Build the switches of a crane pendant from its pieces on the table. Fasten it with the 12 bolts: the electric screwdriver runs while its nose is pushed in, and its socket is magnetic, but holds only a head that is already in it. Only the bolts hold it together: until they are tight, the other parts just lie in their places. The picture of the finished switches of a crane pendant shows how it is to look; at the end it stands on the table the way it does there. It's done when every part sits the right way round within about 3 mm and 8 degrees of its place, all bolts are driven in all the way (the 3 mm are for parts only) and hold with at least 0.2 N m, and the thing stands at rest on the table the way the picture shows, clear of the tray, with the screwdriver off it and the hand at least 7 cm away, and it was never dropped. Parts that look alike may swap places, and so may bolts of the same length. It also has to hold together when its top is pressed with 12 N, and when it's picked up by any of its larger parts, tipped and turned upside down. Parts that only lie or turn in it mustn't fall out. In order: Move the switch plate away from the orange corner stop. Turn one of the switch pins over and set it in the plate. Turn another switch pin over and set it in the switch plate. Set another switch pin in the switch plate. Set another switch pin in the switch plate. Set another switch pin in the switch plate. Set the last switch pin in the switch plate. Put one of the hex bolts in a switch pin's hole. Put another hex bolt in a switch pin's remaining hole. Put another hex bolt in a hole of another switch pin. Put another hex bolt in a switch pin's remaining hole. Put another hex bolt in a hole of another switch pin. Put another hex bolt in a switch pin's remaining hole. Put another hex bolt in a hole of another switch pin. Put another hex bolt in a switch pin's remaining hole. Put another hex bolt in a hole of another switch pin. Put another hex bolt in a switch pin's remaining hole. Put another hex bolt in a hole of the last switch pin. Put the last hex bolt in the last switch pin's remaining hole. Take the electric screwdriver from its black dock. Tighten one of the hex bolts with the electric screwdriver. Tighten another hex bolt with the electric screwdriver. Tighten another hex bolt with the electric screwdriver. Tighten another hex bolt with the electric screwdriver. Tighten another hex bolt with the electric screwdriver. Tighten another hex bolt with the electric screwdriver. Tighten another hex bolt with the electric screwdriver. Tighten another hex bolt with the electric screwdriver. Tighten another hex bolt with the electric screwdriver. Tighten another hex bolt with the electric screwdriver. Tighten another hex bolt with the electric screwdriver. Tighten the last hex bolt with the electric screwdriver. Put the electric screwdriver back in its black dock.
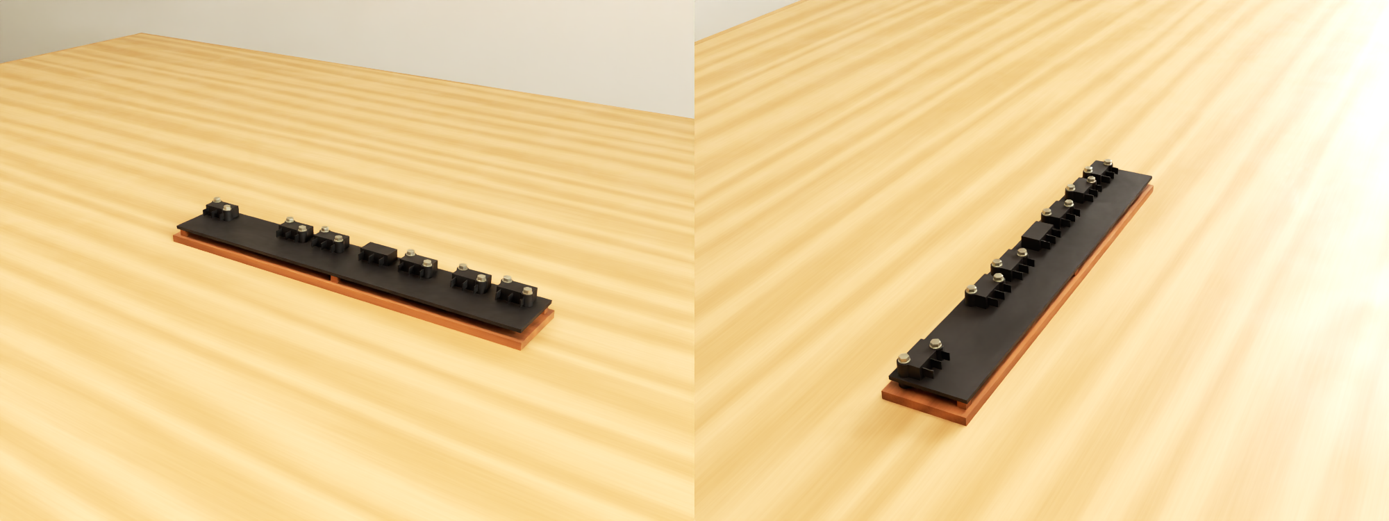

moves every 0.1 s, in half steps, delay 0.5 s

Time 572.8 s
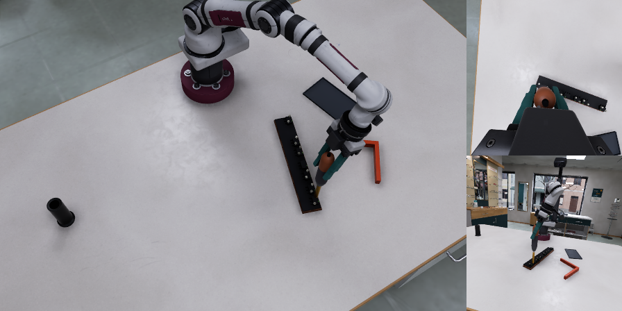C559 R551752391472595486458501591032

hold
R500512500
hold
hold
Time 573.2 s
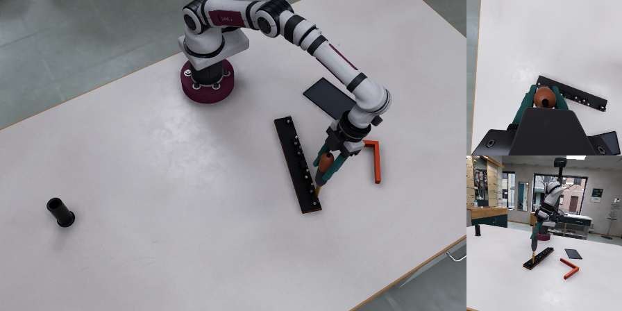C559 R551752390473595486458501591032

hold
R500514500
hold
R498512498
